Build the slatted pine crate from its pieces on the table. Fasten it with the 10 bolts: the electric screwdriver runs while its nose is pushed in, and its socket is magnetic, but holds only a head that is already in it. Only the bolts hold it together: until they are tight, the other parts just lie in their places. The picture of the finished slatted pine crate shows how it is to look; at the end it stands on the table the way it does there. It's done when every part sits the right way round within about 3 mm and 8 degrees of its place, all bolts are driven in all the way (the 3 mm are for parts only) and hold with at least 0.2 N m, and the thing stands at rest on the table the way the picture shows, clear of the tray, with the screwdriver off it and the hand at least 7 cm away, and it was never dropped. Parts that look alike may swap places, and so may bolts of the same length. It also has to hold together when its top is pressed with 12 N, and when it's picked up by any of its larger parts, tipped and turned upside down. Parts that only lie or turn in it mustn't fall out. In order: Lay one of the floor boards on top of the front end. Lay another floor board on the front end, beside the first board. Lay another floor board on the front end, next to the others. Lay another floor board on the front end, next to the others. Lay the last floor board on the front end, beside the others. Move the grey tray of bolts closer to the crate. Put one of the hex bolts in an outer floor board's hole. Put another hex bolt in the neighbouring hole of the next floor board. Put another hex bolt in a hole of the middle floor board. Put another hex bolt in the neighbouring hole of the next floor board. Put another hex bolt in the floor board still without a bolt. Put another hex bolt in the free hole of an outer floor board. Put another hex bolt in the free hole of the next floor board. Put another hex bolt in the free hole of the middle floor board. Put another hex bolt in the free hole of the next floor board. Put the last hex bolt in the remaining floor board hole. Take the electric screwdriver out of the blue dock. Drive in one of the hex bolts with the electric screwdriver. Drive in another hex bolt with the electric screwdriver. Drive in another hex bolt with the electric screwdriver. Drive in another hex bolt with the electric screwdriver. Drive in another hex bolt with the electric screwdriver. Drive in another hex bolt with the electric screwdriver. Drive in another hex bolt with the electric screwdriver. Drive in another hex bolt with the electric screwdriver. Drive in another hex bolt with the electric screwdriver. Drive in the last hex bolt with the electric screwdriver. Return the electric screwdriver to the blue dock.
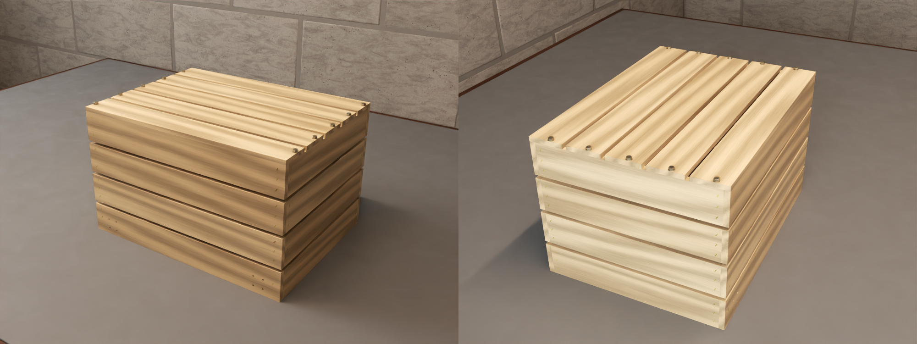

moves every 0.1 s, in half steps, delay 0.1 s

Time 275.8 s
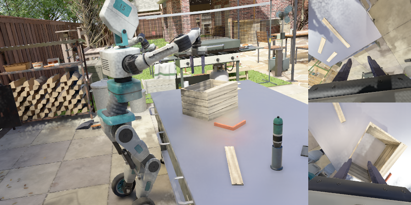C516 R561584687500600501588501452062e532526618 L492578822540587531413524544062e395545819

R498500535500492500500 L465500518500492500500 B500500532
R495500550500490500500 L450500523500490500500 B500500545
R491500553500490500500 L444500523500490500500 B500500556
R491500549500490500500 L447500518500490500500 B500500565
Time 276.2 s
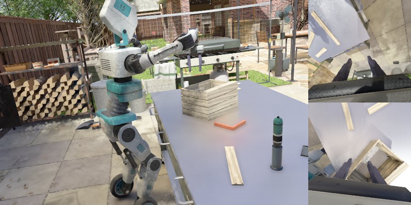C516 R558584709499600501595501468062e538526633 L468578832534587537407524529062e378546815

R491500541500490498500 L453500510500492500500 B500500570
R492500528500494498500 L466500505498494500500 B500500571
R495500513 L482500502 B500500569
R498500502 L496500501500498502500 B500500565
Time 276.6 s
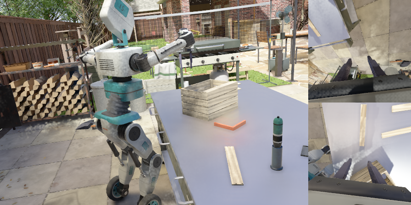C516 R544584749499600500600501497062e544525674 L422578839522587545403524500062e338548794

R504500491 L512500499500500502500 B500500558
R512500481502504500500 L527500500500504500500 B500500547
R522500470500508500500 L539500501500508500500 B500500534
R528500461500510500500 L552500503500510502500 B500500520
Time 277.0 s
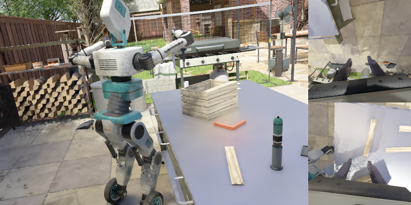C516 R536584762500600500600500509062e546526689 L403578838516587547404524489062e325547783

R531500454500510502500e518496451 L561500507500510500500
R529500455500510502500 L561500505500510500500
R521500465500508500500 L546500502500508500500
R510500481500506500500 L525500501500506500500
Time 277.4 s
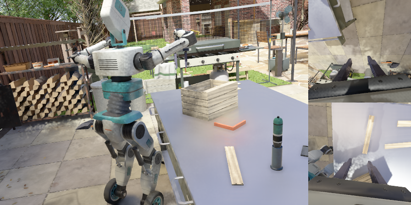C516 R540584755499600501600501503062e549525682 L413578838518587546403524494062e330546787

R503500493
hold
L500500500
hold
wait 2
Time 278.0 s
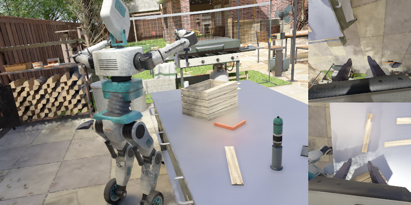C516 R541584754499600501600501501062e550526680 L415578839519587546403524496062e333546789

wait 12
R502506502
R506522507
R509544514
R514568526
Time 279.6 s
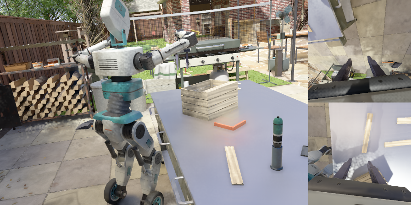C516 R542589755499600500600501501062e550528681 L415578839519587546403524496062e332546789

R519584531
R522594532
R522596534
R522596532
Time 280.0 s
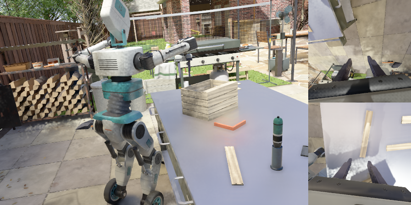C516 R547609763499600500600501501062e550537688 L415578839519587546403524496062e332546789

R521594530
R523592530
R520588526e487538534
R512580518
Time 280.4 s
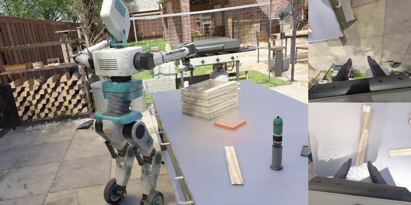C516 R551627768499600500600501501062e549545694 L415578839519587546403524496062e332546789

R507566511
R501548506
R500532502
R500516500
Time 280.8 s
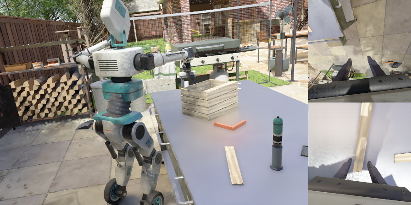C516 R552641770499600500600501501062e547552698 L415578839519587546403524496062e333546789

hold
hold
hold
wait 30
R498510502
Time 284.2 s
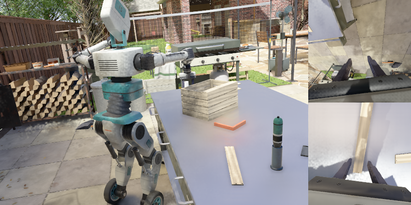C516 R552642770499600501600501501062e547553698 L415578839519587546403524496062e333546789

R498524502
R498530502
R498526502
R498520500
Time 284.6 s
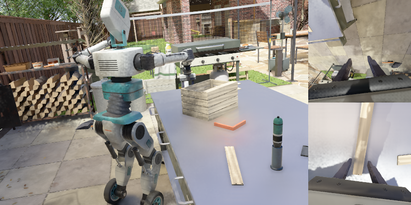C516 R552646771499600500600501501062e546555700 L415578839519587546403524496062e333546789

R500518500500498498500
R500512500
R500504500500500500500
hold
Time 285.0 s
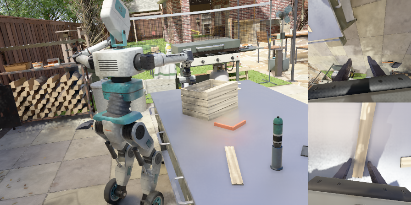C516 R551650771500600500600500502062e545557701 L415578839519587546403524496062e333546789

R500500500500500500460
R500500500500500500460
R500500500500500500460
R500500500500500500460
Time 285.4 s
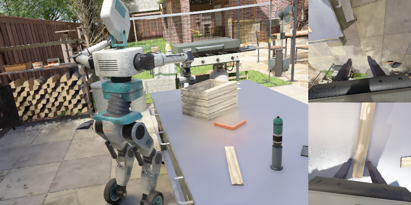C516 R551650771500600500600500502054e545557700 L415578839519587546403524496062e333546789

R500500500500500500490
R500500500500500500490
R500500500500500500490
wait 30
R500498500 L502500500
R500484500 L507502494499508496500
R500466500 L514504489496516491500
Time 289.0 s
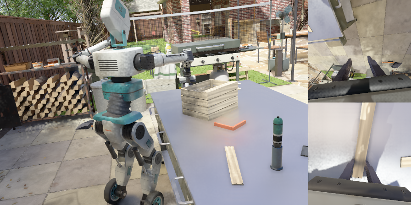C516 R551649771500600500600500502041e545557700 L415578838520587545403524497062e333546789

R498452498502498502500 L522506481492528483500
R495446497503496503500 L533506472491536477538
R492436493506492509500 L538506469490540474500
R490424490509486512500 L540506467492544471500
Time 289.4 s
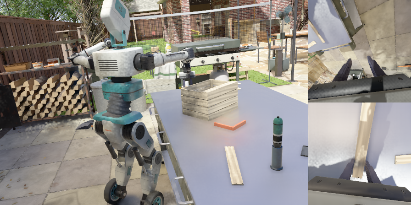C516 R551638770498600502600502504041e547552698 L421580834541585534409537516062e328548785

R486414485514480517500 L538504467493542471500
R480406482517476521500 L536502467495540470500
R477402480519474522500 L530502471498534472500
R476402483521474522500 L524502478499528476500
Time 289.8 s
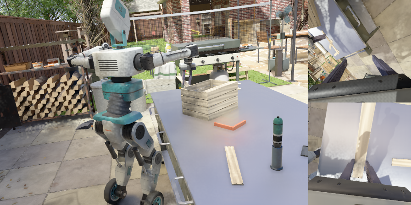C516 R547616766481597514596515524041e553545682 L430581826568572511431559542100e322551779

R474402485523474521500e511482450 L517500484498520484500
R473402488523474521500 L513500487499514488500
R471402490525474519500
R470404492527476519500 L502502498500502498500
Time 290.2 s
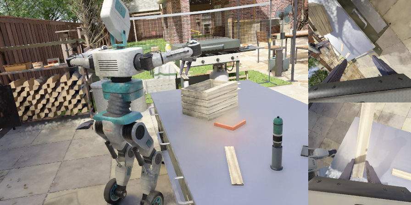C516 R541594763463589526586522546041e555542672 L433581823576565502442565549100e321551779

R472416492524480515500
R474430494520482514500 L500500500
R479448497517486511500
R485464497512492508500
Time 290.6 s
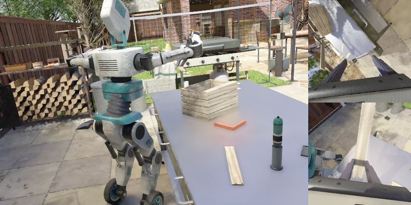C516 R535578762451580534576521561041e556542667 L433581823576565502443566549100e321551779

R491482498505496503500
R498494500
hold
hold
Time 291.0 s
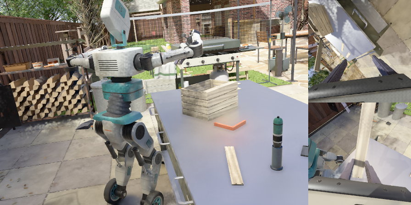C516 R534576762449579534575521563041e556542667 L433581823576565502443566549100e321551779

hold
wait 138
R501502494500502500500 L497500503503500503500
R507506476494508501500 L490500510507496511500
R514512454488516501500e501494459 L482500518515490521500
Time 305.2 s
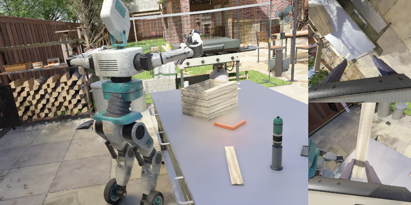C516 R534576761450579535576521561041e556542664 L432581824574567503441564550100e322551779

R521516428479524499500 L467500528522484534500
R525520408475530497500 L457498536528480541500
R529522401473534498500 L456496541528480545500
R531522401473534498500 L456494541527480545500
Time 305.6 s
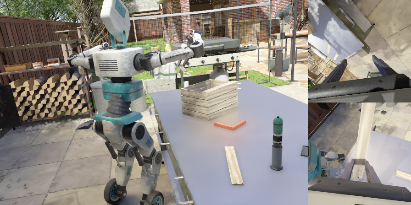C516 R539580744458585531587528541041e555542649 L425581830553581524421536550100e325550783

R529520401473534498500 L459494538523482540500e533482529
R529518399473536498500 L466494530520484533500
R530516397475536497500 L476496520514488526500
R533516398476536495500 L484498512510494516500
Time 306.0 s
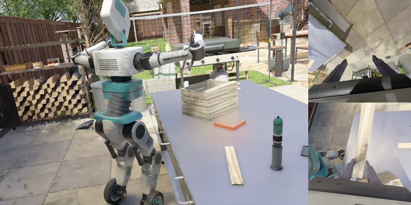C516 R546584721467591524594532509041e552545633 L417579837525587543410505542100e332547789

R531514399478536493500
R529512399478538493500 L496500501500498502500
R531510401480538492500
R533510400482538492500e468530450
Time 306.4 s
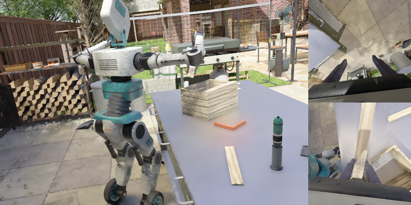C516 R552587702477596518594527480041e547548622 L415579838520586546409499540100e333547789

R533508398482538492500 Le500498500
R533506398482538492500e466530456
R533504398483540489500 Le500494498
R531508401485540489500e457520454
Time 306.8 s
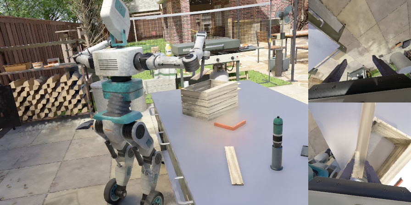C516 R560590676489599510583515446041e537557608 L415579838519587546408499540100e333547789

R530510405487536489500
R526520414488532490500e453494455
R519530440492524492500e456482461
R514536462494514493500e465476471
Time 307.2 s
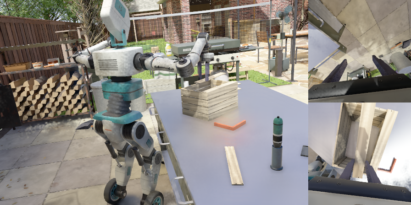C516 R566592658497600503568505427041e529557600 L415579838519586546408499540100e333546789

R506536482497506497500e475476481
R503530493
hold
hold
